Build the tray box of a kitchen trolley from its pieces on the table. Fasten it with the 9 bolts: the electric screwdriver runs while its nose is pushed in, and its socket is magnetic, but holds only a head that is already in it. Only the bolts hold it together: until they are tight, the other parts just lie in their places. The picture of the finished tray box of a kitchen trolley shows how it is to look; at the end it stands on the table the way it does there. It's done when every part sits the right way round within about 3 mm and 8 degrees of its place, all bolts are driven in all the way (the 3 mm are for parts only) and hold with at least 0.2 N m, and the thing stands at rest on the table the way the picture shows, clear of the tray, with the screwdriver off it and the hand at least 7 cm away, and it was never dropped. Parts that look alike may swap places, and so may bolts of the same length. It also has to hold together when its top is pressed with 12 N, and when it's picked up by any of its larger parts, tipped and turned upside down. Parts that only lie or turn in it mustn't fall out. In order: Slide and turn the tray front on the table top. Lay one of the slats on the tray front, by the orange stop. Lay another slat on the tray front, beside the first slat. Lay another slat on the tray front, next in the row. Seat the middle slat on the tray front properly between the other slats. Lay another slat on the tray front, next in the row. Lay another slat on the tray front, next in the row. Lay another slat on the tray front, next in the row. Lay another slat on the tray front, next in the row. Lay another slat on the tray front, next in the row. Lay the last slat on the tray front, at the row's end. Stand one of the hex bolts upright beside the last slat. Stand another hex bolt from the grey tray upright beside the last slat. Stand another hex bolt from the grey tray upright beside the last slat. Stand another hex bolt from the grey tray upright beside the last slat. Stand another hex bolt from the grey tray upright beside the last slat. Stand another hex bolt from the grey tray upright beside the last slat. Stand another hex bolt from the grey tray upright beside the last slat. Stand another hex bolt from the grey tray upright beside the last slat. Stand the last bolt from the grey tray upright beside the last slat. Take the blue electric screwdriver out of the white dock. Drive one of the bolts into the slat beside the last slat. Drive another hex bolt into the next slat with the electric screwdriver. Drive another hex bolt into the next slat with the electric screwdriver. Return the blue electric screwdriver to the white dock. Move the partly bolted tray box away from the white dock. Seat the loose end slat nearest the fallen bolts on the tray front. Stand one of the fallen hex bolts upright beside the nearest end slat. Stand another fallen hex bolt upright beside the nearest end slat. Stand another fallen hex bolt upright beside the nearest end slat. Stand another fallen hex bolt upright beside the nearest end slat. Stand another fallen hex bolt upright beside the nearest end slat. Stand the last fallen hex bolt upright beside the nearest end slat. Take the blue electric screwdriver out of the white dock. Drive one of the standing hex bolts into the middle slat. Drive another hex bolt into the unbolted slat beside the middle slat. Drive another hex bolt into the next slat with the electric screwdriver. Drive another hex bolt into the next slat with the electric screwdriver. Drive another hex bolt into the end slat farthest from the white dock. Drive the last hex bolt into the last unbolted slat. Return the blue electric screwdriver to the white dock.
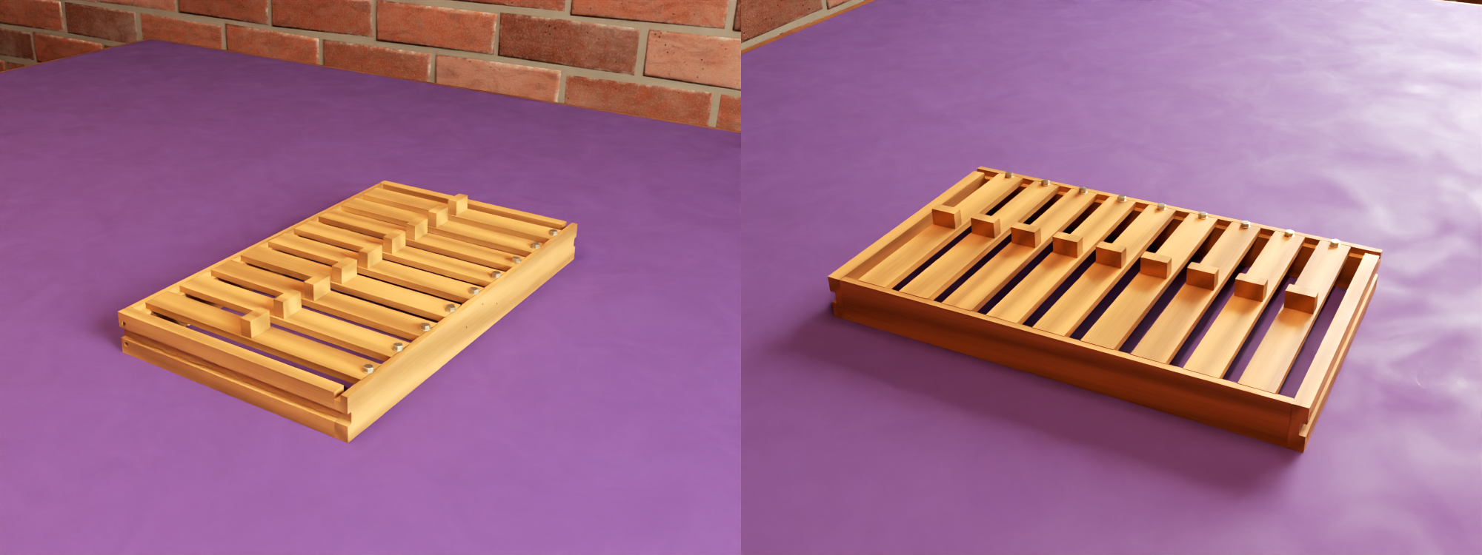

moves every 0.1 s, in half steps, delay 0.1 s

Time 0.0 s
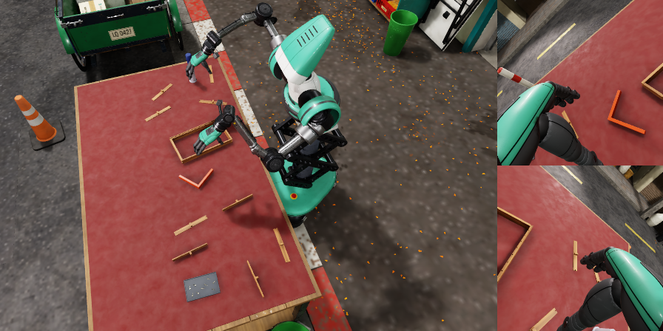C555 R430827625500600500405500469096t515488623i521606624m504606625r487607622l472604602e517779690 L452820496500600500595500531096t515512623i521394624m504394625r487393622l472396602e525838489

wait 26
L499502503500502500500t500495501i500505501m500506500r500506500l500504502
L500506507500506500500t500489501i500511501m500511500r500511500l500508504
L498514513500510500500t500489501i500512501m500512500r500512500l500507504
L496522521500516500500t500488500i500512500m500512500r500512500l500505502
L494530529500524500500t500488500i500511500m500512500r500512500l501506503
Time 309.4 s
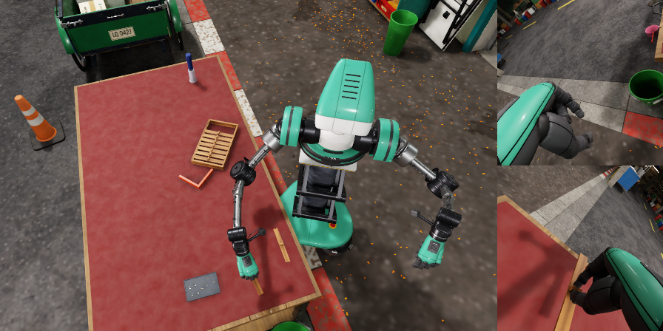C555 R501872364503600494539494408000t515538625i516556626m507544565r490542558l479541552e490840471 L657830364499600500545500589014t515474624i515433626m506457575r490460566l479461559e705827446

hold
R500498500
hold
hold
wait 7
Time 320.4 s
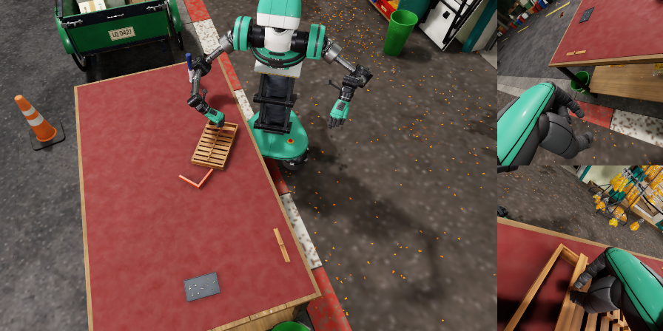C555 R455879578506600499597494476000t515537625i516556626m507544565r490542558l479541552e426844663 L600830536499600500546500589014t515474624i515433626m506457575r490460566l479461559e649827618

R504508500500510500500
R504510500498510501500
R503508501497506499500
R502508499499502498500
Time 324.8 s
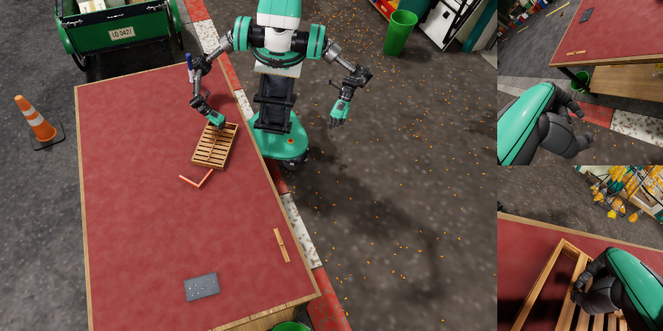C555 R455884578503600499595497470000t515538624i516556625m507544565r490542557l479541552e426845665 L600830536499600500546500589014t515474624i515433626m506457575r490460566l479461559e649827618

Rt500492500m500500504r500499506l500498505
Rt500494500m500497505r500499505l500499504
Rm500498504
Rt500497501m500499504
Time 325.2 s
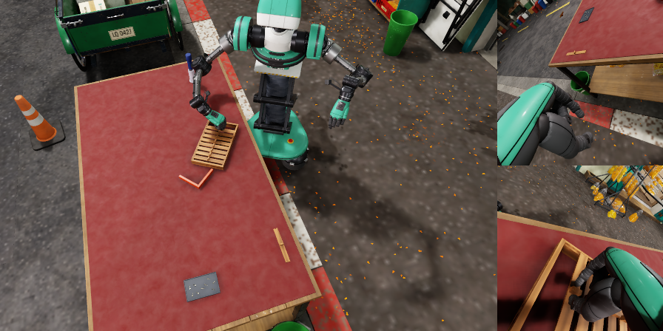C555 R455884578503600499595497470008t515530624i516561625m507544570r490540564l479539558e426845665 L600830536499600500546500589014t515474624i515433626m506457575r490460566l479461559e649827618

Rt500499501
Rm499501502
Rt500500501
R500498500t500500501
R500494500t500501500
R498488501t500501500
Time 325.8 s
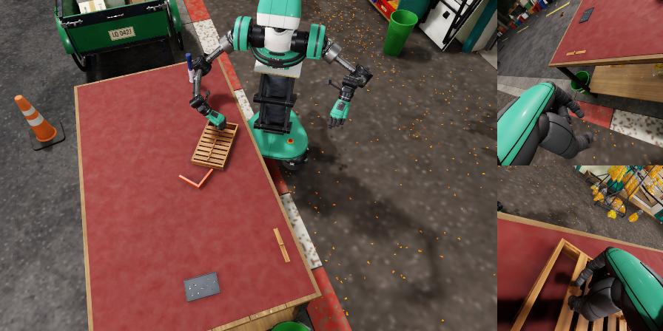C555 R455884578503600499595497470008t515530625i516562625m506544575r490540566l479539559e426845665 L600830536499600500546500589014t515474624i515433626m506457575r490460566l479461559e649827618

R498476501t500502500
R500462500t500496500i499505500
R500442500i499506500e487478494
R500432500
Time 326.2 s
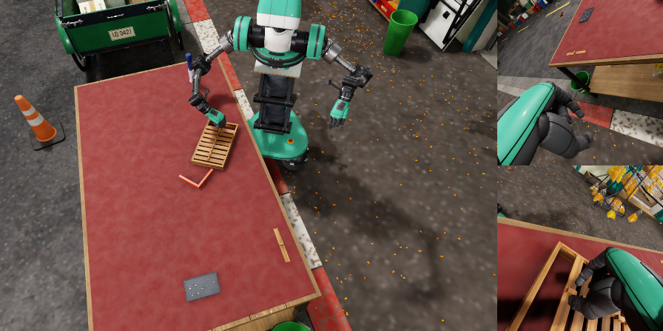C555 R455879578503600499595497470008t515530625i515563625m506544575r490540566l479539559e425844665 L600830536499600500546500589014t515474624i515433626m506457575r490460566l479461559e649827618

R498442501i500502500
R501460502
R500480500
hold
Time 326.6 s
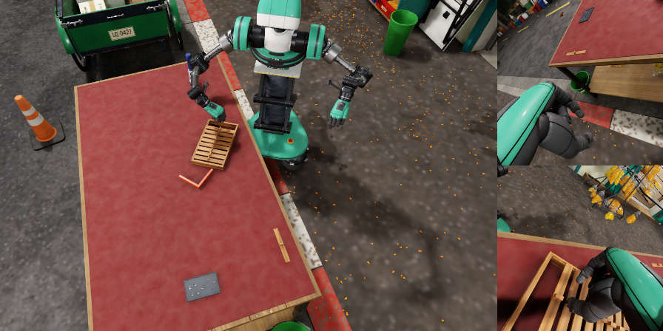C555 R455867578503600499595497470014t515526625i515567625m506544575r490540566l479539559e423840663 L600830536499600500546500589014t515474624i515433626m506457575r490460566l479461559e649827617

hold
hold
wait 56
B502501500
B506503500
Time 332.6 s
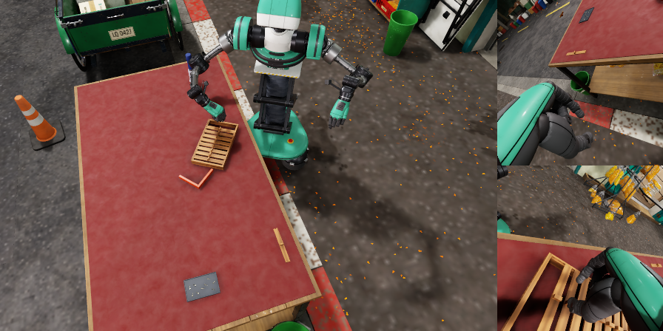C555 R455866578503600499595497470014t515526625i515567625m506544575r490540566l479539559e423840662 L600830536499600500546500589014t515474624i515433626m506457575r490460566l479461559e649827617

R502500499 B510506500
B513508500
B517510500
B520511500
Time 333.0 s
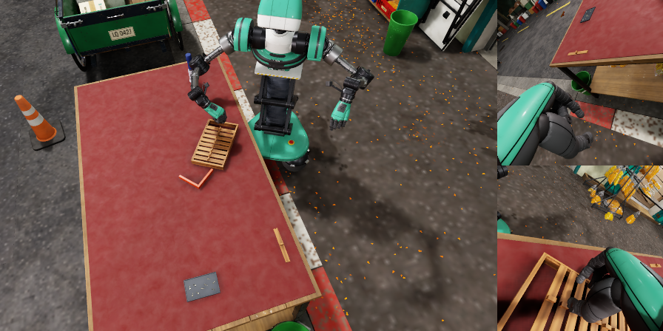C555 R456867574503600499595497470014t515526625i515567625m506544575r490540566l479539559e425840659 L601830532499600500546500589014t515474624i515433626m506457575r490460566l479461559e650827613

B524513500
B527515500
B530517500
B532519500
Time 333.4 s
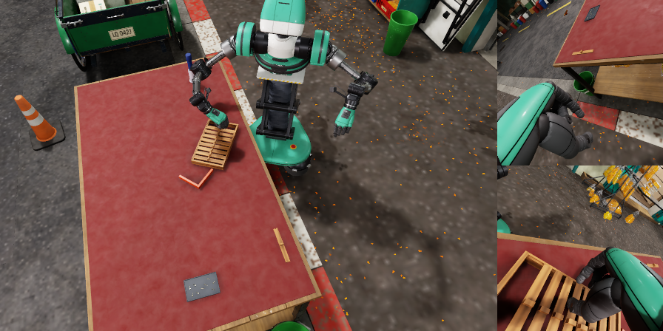C555 R460866563503600498595497470014t515526625i515567625m506544575r490540566l479539559e428840648 L604830521499600500546500589014t515474624i515433626m506457575r490460566l479461559e653827602

B535520500
B537521500
B538522500
B540523500
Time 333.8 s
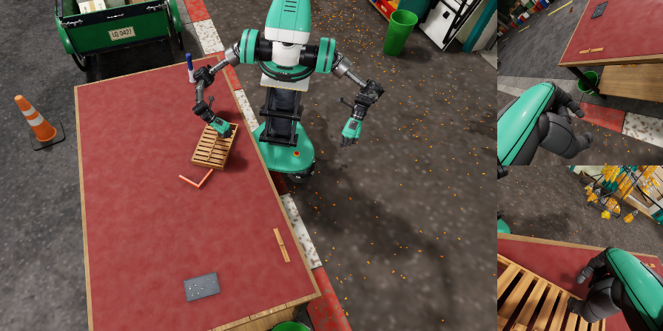C555 R465866547503600499595497470014t515526625i515567625m506544575r490540566l479539559e433840631 L610830504499600500546500589014t515474624i515433626m506457575r490460566l479461559e659827586

B541524500
B542524500
B542524500
B542524501
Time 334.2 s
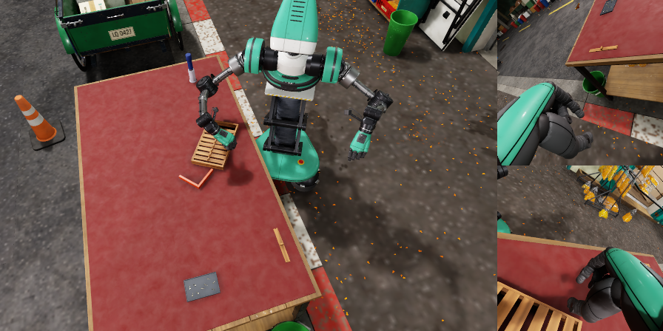C555 R471866527503600499595497470014t515526625i515567625m506544575r490540566l479539559e440840612 L616830485499600500546500589014t515474624i515433626m506457575r490460566l479461559e665827566

B542524500
B541523500
B540523500
B538522500
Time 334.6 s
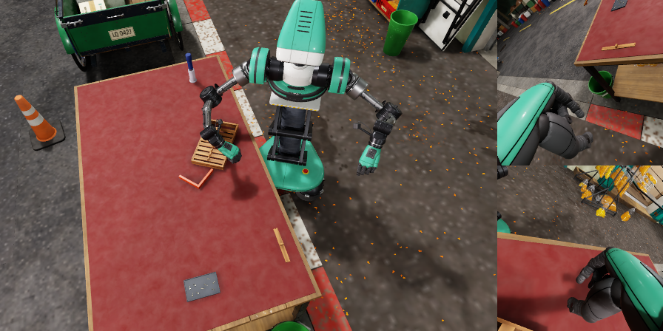C555 R478867507503600499595497470014t515526625i515567625m506544575r490540566l479539559e446840592 L623830465499600500546500589014t515474624i515433626m506457575r490460566l479461559e671827547

B537521500
B535520500
B532519500
B529517500
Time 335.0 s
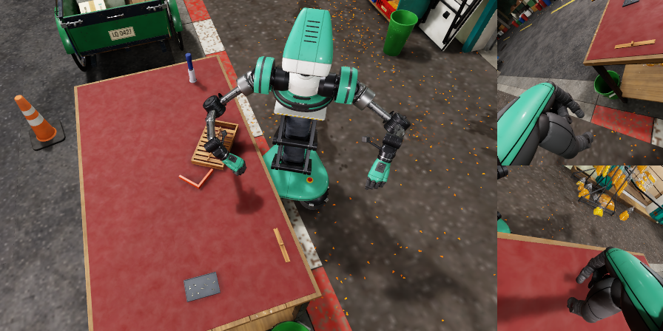C555 R484867490503600499595497470014t515526625i515567625m506544575r490540566l479539559e452840574 L628830447499600500546500589014t515474624i515433626m506457575r490460566l479461559e677827529

B527515500
B524513500
B520512500
B517510500
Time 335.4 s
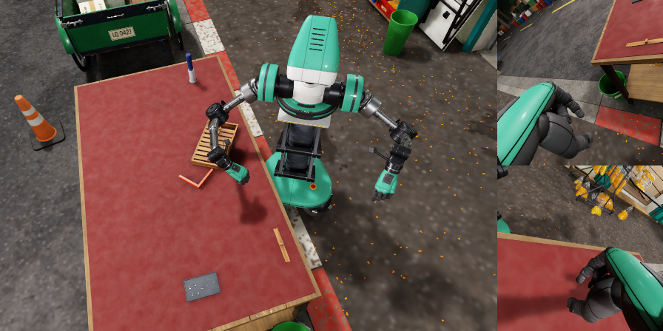C555 R488867477503600499595497470014t515526625i515567625m506544575r490540566l479539559e456840561 L633830434499600500546500589014t515474624i515433626m506457575r490460566l479461559e681827516

B513508500
B509505500
B505503500
hold
